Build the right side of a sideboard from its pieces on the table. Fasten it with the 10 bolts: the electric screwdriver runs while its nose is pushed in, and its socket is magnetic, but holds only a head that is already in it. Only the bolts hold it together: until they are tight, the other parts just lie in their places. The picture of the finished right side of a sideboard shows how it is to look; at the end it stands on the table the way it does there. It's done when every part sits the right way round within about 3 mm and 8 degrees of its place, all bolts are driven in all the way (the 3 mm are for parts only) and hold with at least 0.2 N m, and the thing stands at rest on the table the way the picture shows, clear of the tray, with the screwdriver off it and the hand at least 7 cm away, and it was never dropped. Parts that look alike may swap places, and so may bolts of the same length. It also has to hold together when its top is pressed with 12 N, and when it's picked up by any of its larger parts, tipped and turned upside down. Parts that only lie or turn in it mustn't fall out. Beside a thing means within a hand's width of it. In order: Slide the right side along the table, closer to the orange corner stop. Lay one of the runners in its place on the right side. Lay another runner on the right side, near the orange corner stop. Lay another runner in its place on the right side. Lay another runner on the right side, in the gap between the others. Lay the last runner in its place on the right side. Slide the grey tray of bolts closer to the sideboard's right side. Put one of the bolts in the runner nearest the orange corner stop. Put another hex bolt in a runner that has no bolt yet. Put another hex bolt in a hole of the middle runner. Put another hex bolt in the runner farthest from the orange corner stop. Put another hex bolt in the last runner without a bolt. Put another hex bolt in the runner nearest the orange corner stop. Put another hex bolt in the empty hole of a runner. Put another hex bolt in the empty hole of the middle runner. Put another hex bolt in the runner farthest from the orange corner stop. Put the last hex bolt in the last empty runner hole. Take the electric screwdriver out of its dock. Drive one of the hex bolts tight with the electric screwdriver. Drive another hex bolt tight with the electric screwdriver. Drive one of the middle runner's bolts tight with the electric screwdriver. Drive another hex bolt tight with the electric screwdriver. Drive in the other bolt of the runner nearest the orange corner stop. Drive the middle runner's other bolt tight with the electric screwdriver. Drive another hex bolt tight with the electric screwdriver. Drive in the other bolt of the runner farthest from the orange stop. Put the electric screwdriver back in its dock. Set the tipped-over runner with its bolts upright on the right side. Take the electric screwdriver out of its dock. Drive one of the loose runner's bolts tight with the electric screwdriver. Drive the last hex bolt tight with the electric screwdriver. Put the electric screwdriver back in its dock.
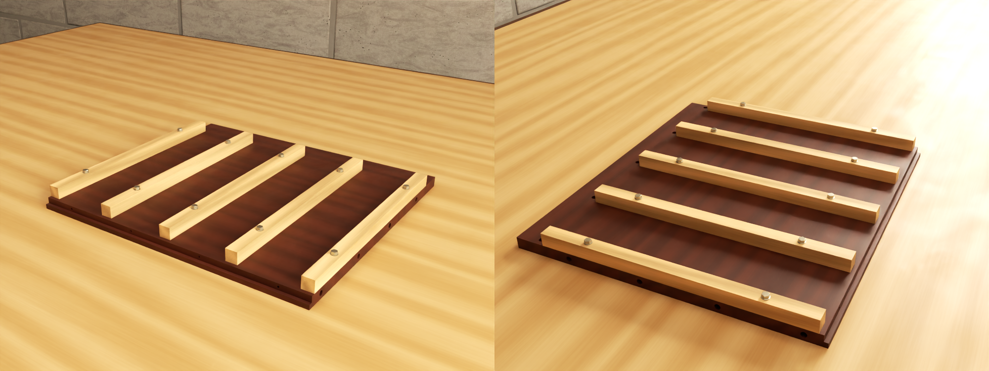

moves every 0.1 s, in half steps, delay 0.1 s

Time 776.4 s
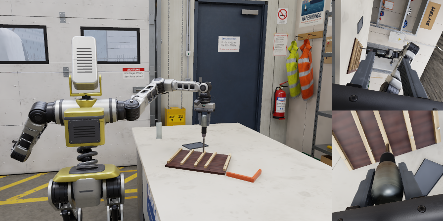C511 R556594625500600500409500542035e490539654 L369588663598500521500400500040e307624589

hold
R500508500
hold
hold
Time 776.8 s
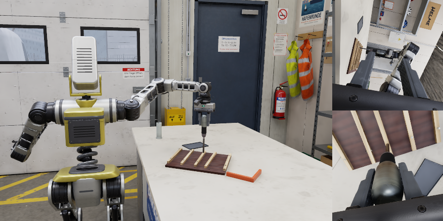C511 R556594625500600500409500542035e490539654 L369588663598500521500400500040e307624589

R500508500
hold
hold
hold
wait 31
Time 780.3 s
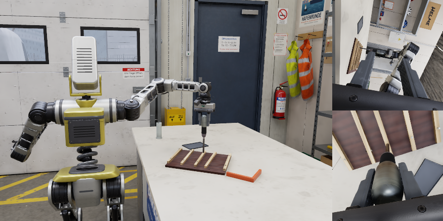C511 R556594625500600500409500542035e490539654 L369588663598500521500400500040e307624589

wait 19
R500502500
R500496500500498500500
R500496500500494500500
R500492500500492500500
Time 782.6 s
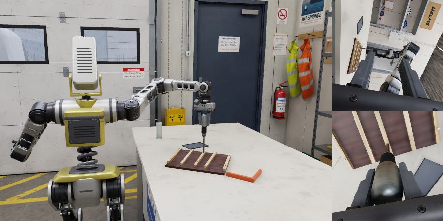C511 R556593625500600500409500541035e490539654 L369588663598500521500400500040e307624589

R500470500500494500500
R497450500
R489464504
R478488511500502500500
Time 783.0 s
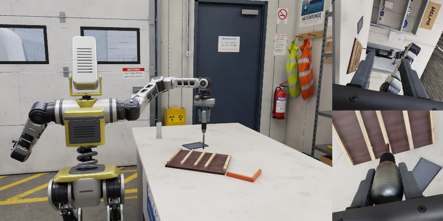C511 R556587625501600500407501538035e490537653 L369588663598500521500400500040e307624589

R462498518500504500500
R449498525500504500500
R443496529499504502500
R446496526499504502500
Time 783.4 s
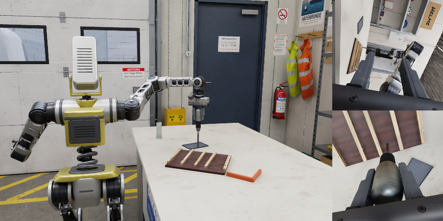C511 R547586630501600500408501540035e482537657 L369588663598500521500400500040e307624589

R459498518
R476500511502502501500
R491500505
hold
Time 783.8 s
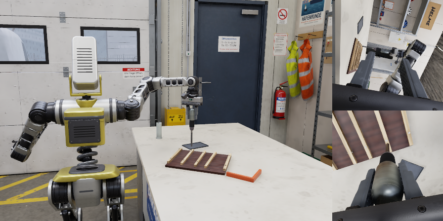C511 R539586633500600500409500542035e473538660 L369588663598500521500400500040e307624589

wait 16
R498498499
R498502496
R499504494
R499506492
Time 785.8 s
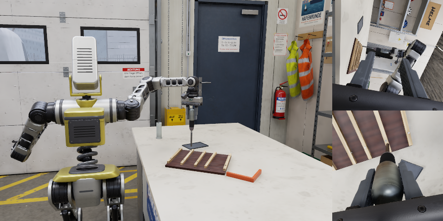C511 R539587633500600500409500542035e472538660 L369588663598500521500400500040e307624589

R499506492
R498506493
R498506493
R501506496
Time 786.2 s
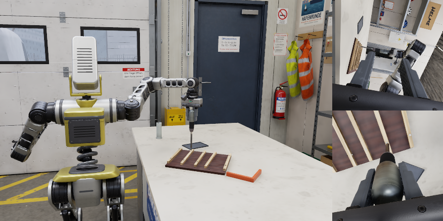C511 R539588632500600500409500542035e473538660 L369588663598500521500400500040e307624589

R501506498
R500504500
R500502500
R500502500
